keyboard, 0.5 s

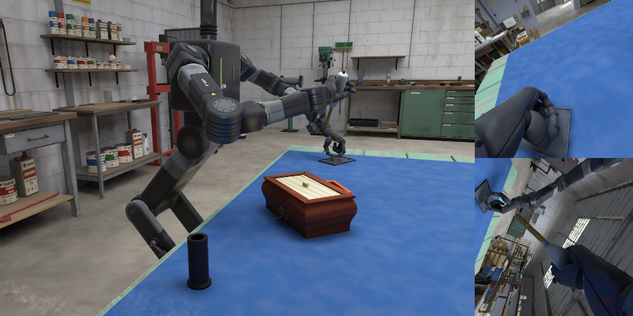R 383 77 1212, 96 6 27, -24 -28 93, 0, tips 17 63 118, 20 80 126, 4 44 123, -12 60 120, -28 86 110. L 423 377 1528, -12 97 -23, -93 -3 37, 0, tips 18 -41 105, 20 -54 107, 7 -45 63, -10 -43 56, -22 -42 51. Base. Camera 401, 0 24 97, 100 1 0

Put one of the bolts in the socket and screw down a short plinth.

L> a10 r24 s20 k9 q6 j2
